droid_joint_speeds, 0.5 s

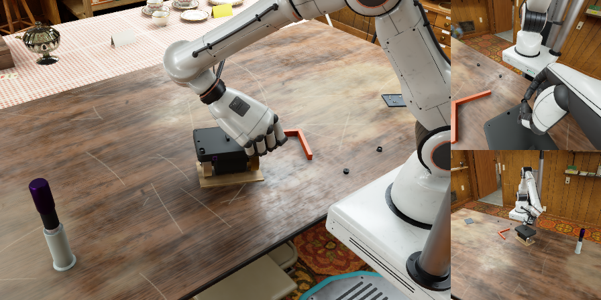R joints -39 28 97 -142 -123 75, 402 192 121, 10 -41 -91, -96 -26 1, 0, tips 24 50 155, 26 80 157, 9 62 97, -14 59 86, -30 57 78. Torso joints 428. Camera -271 785 766, 66 -46 -60, -58 -82 0

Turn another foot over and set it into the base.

[0.01, 0.04, -0.02, 0.03, -0.03, 0.00, 1.00, 0.000, 0.000, 0.000, 0.000, 0.000, 0.000, 0.000, 0.000, 0.000, 0.000, 0.000, 0.000, 0.000, 0.000, 0.000, 0.000]
